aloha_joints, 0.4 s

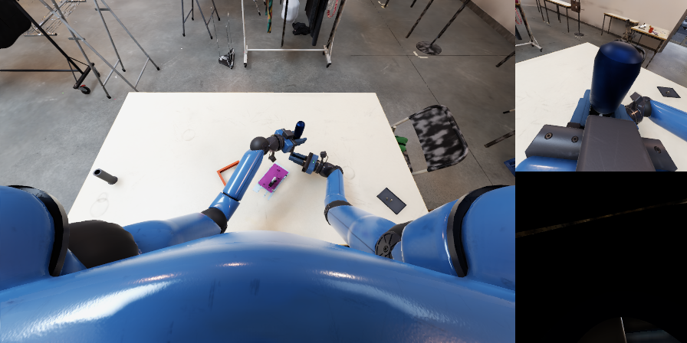R joints 23 19 44 91 -87 62, 561 -177 68, 44 90 0, -90 44 0, 16. L joints -30 15 89 42 -46 -43, 575 -190 206, 47 -81 -35, -87 -50 1, 35. Torso joints 676. Base. Head 0 63. Camera 94 0 821, 45 0 -89, 0 -100 0
[-0.520, 0.270, 1.554, 0.730, -0.799, -0.748, 0.37, 0.402, 0.325, 0.763, 1.597, -1.522, 1.081, 0.17, 0.676, 0.000, 0.000, 0.000, 0.000, 1.104]

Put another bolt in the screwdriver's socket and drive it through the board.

[-0.510, 0.204, 1.647, 0.670, -0.790, -0.681, 0.01, 0.446, 0.304, 0.812, 1.546, -1.560, 1.117, 0.17, 0.676, 0.000, 0.000, 0.000, 0.002, 1.104]
